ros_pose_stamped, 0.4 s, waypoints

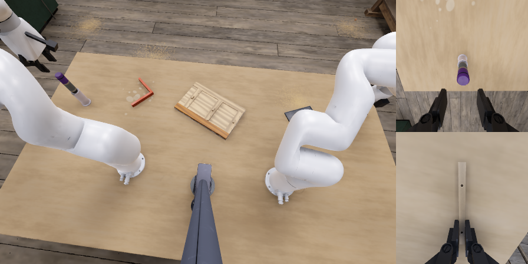R 477 -739 27, 0 1 -100, 24 -97 -1, 9. L 357 660 275, 0 0 -100, -100 0 0, 50. Camera -100 7 785, 41 5 -91, 12 -99 0
right_pose: {position: {x: 0.4769, y: -0.7395, z: 0.0270}, orientation: {x: -0.993, y: -0.119, z: -0.001, w: 0.004}}
right_gripper: {position: 0.0089}
left_pose: {position: {x: 0.3574, y: 0.6600, z: 0.2755}, orientation: {x: -0.707, y: 0.708, z: 0.002, w: 0.001}}
left_gripper: {position: 0.0500}

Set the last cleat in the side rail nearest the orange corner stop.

right_pose: {position: {x: 0.4767, y: -0.7375, z: 0.0410}, orientation: {x: -0.994, y: -0.112, z: 0.000, w: 0.001}}
right_gripper: {position: 0.0000}
left_pose: {position: {x: 0.3576, y: 0.6598, z: 0.2754}, orientation: {x: -0.706, y: 0.709, z: 0.001, w: 0.000}}
